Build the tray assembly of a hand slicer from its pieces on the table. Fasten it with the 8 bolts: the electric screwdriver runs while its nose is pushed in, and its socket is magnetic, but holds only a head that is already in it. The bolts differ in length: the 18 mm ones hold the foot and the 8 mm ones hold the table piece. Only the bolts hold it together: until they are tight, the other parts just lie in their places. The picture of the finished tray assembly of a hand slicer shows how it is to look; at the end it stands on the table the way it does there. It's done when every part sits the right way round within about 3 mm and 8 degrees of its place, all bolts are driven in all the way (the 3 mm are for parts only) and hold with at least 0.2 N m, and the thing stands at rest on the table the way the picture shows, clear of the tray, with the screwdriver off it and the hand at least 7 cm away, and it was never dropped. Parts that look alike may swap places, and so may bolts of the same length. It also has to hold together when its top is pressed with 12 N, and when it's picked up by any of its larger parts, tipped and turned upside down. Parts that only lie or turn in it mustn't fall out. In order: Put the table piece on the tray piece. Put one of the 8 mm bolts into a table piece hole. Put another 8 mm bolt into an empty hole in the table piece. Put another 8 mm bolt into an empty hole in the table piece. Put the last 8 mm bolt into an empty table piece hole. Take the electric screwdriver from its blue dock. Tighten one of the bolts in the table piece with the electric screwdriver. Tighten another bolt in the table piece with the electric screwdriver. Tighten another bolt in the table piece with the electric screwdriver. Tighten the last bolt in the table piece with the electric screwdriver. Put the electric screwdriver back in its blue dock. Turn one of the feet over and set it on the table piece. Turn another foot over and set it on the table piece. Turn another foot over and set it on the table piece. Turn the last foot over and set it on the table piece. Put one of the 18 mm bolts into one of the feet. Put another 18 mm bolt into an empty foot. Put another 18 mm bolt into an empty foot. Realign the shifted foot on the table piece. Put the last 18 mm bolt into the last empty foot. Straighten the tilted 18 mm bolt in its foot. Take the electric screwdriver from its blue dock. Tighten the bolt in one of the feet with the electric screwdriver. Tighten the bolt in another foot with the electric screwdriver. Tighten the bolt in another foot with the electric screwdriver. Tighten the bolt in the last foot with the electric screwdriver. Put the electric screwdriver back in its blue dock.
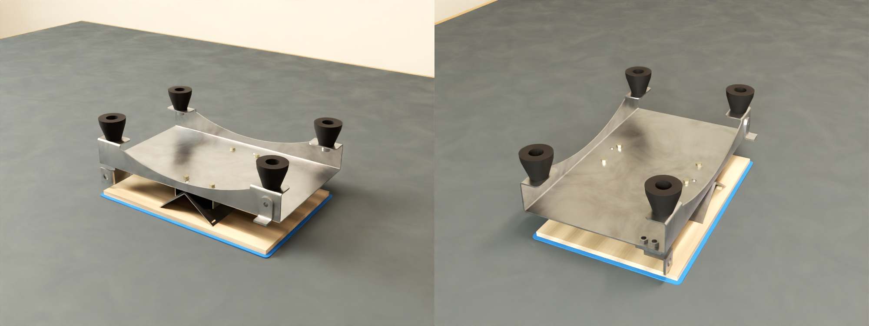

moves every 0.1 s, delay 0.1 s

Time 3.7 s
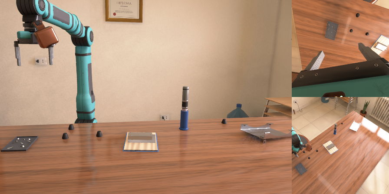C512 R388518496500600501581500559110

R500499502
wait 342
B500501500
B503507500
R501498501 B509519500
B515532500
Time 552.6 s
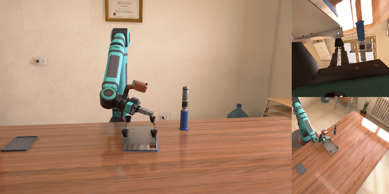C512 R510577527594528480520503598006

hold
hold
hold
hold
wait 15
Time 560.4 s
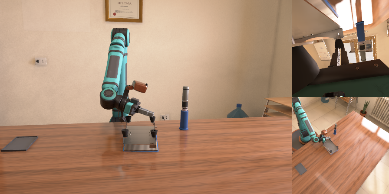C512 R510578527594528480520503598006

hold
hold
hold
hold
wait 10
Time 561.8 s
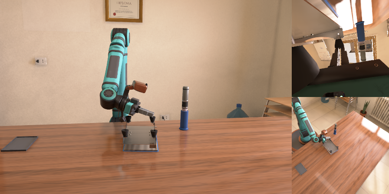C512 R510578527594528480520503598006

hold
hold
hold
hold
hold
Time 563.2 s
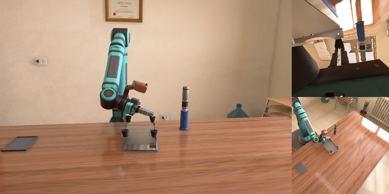C512 R510578527594528480520503598006

hold
hold
hold
hold
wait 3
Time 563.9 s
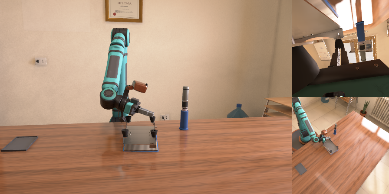C512 R510578527594528480520503598006

hold
hold
hold
hold
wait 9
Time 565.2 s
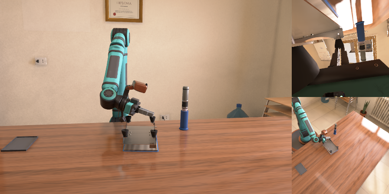C512 R510578527594528480520503598006

hold
hold
hold
hold
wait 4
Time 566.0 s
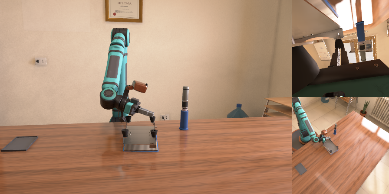C512 R510578527594528480520503598006

hold
hold
hold
hold
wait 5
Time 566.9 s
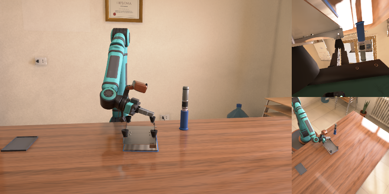C512 R510578527594528480520503598006

hold
hold
hold
hold
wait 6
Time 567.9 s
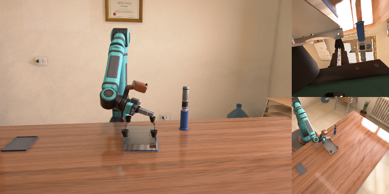C512 R510578527594528480520503598006

hold
hold
hold
hold
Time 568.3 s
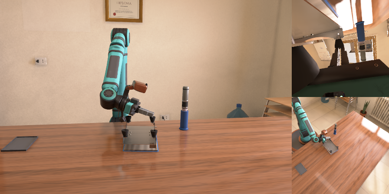C512 R510578527594528480520503598006

hold
hold
R500499501500500500514
R500499501500500500505
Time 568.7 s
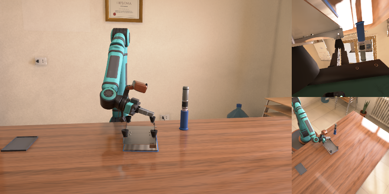C512 R510578527594528480520503598006

hold
hold
hold
hold
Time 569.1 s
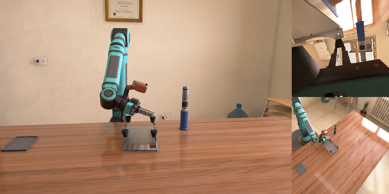C512 R510578527594528480520503598011

hold
hold
hold
hold
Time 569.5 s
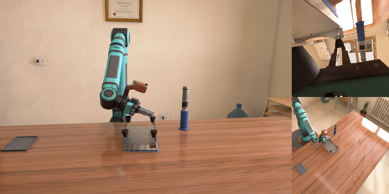C512 R510578527594528480520503598011

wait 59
R500495501
R500489501
R499477501500503501500
R498467499500506502500
R495462492502515505500
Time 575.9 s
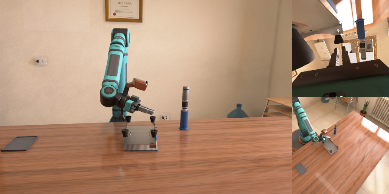C512 R510573527593528479521503598011

R490464483503525508500
R486467477505533511500
R483469476506537511500
R483472479507536510500
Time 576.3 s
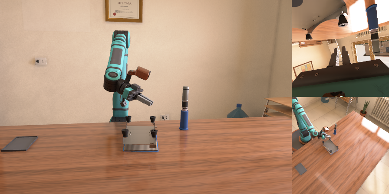C512 R508563522583537459543502590011

R484476482507533508500
R485479485506530507500
R487482487505526506500
R488483489505523505500
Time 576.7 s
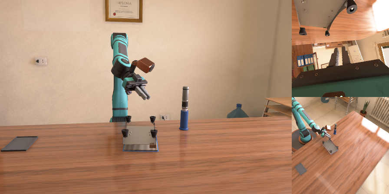C512 R502554514553552433577502563011

R489485490505520504500
R490486491505519503500
R490488491505518502500
R490488490505519502500
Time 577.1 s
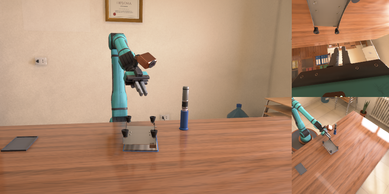C512 R499550511535558427589503545011

R489488490506520502500
R489487490507522502500
R488487491508525501500
R488487489510529501500
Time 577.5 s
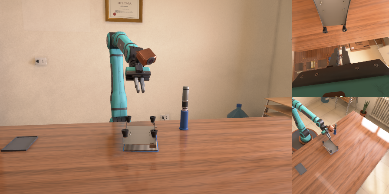C512 R495545507513565425598503519011

R488487487511534500500
R489489486513538499500
R492492487513540497500
R494497489513540496500
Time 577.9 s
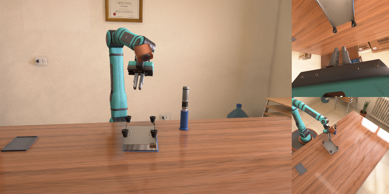C512 R491541502484575436598502479011

R497501489512540494500
R499505490512540493500
R501508490511539491500
R504511490510539490500
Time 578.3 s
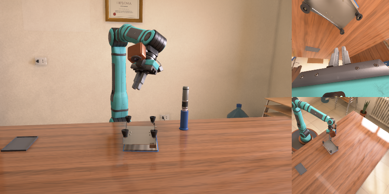C512 R490541498466583456580501441011

R508514489509539489500
R511518489508539488500
R514522489506539487500
R516523490504539486500
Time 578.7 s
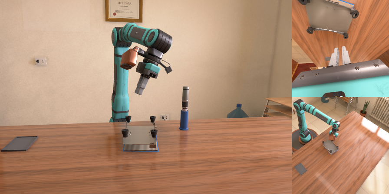C512 R493547494464592486539501408011

R517524490503539486500
R517525489501539486500
R517527486499539486500
R517527484497539486500
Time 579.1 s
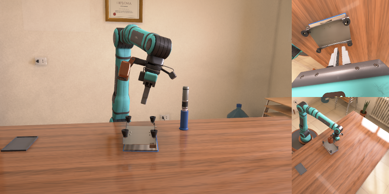C512 R498555490475597501498501400011

R517527483496538486500
R516526485495535488500
R513525488494530491500
R509523492495522494500
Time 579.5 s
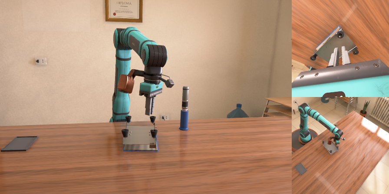C512 R505566484495600504449501414011

R505521496497514496500
R503518499
R502514500499503499500
R502509501
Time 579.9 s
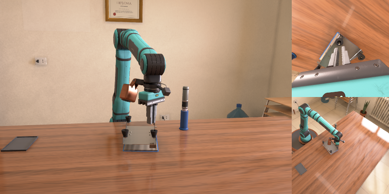C512 R507573482499600501436500424011

R501505502
R501502502
hold
R500500501
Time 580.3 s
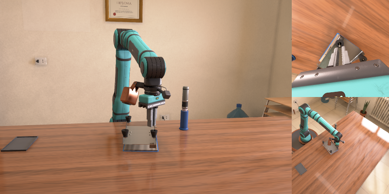C512 R507576482500600500435500424011

hold
R500499501
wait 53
R500499501500499500500
R500500501500497500500
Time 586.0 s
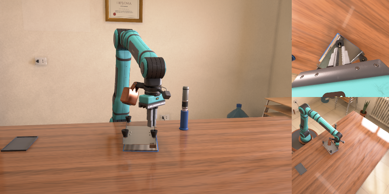C512 R507576482500600500435500424011

R500502501500495500500
R499503501500493500500
R499504501500493500500
R499504501500495500500
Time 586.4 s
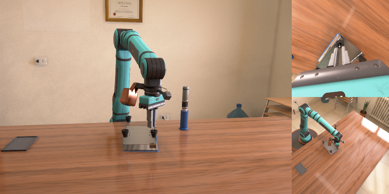C512 R507577482500600501439500421011

R500504501500497500500
R500503501
R500502502
R501501502
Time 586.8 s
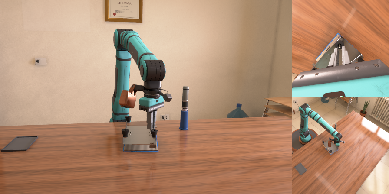C512 R507579481500600501443500418011

R501501502
R501500501
hold
hold
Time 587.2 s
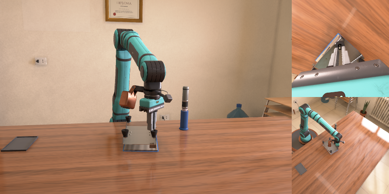C512 R507580482500600501443500418011

hold
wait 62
R500499501499500500489
hold
hold
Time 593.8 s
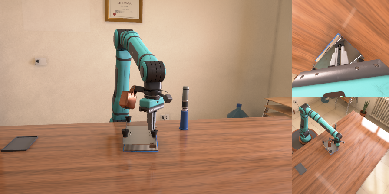C512 R507580481500600501443500418006

hold
hold
hold
hold
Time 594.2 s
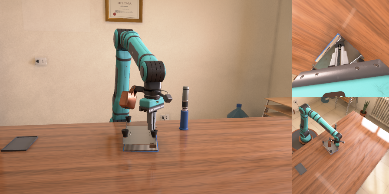C512 R507580481500600500443500418006

hold
hold
hold
hold
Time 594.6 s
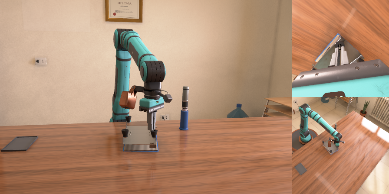C512 R507580481500600500443500418006

hold
hold
hold
hold
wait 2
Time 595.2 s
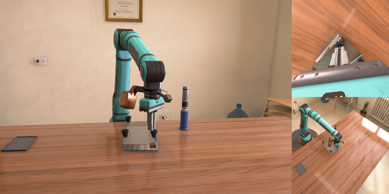C512 R507580481500600500443500418006

hold
hold
hold
hold
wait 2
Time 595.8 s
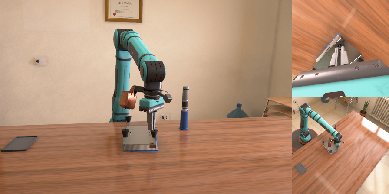C512 R507580481500600500443500418006

hold
hold
hold
hold
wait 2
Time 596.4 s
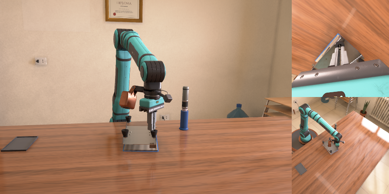C512 R507580481500600500443500418006

hold
hold
hold
hold
hold
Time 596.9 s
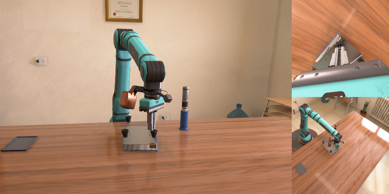C512 R507580481500600500443500418006

hold
hold
hold
hold
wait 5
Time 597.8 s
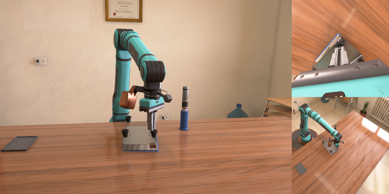C512 R507580481500600500443500418006

hold
hold
hold
hold
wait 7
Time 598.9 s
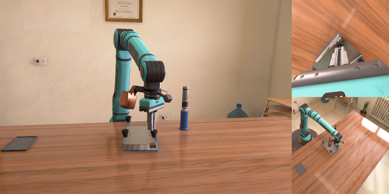C512 R507580481500600500443500418006

hold
hold
hold
hold
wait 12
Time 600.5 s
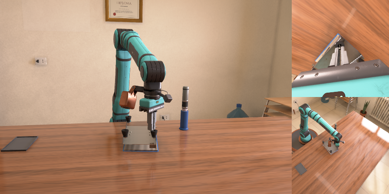C512 R507580481500600500443500418006

hold
R500497502
R499495502501500501500
R499493502504499505500
